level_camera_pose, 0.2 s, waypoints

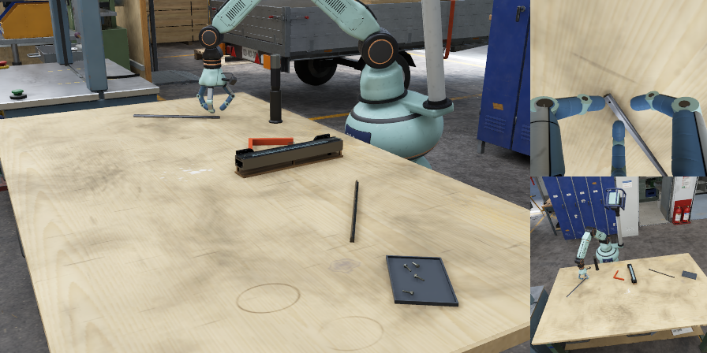R -180 459 1925, -1 100 0, -92 -1 -39, 38, tips 0 -28 133, 23 13 133, -23 13 133. Base. Camera 489, 0 34 94, 100 1 0
R455615731499600500408499461038t500500500i500500500m500500500 B500500500

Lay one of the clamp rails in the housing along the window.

R448614732499600500438499422028t500504499i493497498m506496498
